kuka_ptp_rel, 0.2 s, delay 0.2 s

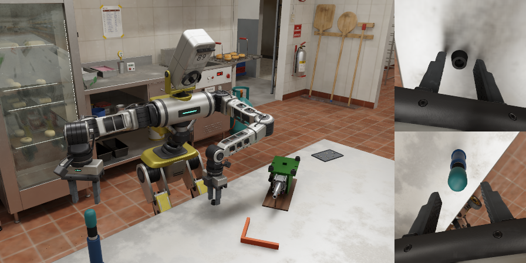R joints 106 67 -86 51 -97 109 -156, 437 -583 253, 0 0 -100, -65 -76 0, 56. L joints 82 6 -100 95 -99 79 -1, 364 -49 23, 0 -1 -100, 100 -1 0, 40. Torso joints 338. Base. Camera 1355 -812 798, -77 53 -35, 57 82 -1

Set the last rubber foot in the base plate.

L: PTP_REL {A1 -0.10, A2 0.05, A3 -0.09, A4 -0.02, A5 -0.11, A6 -0.10, A7 -0.03}
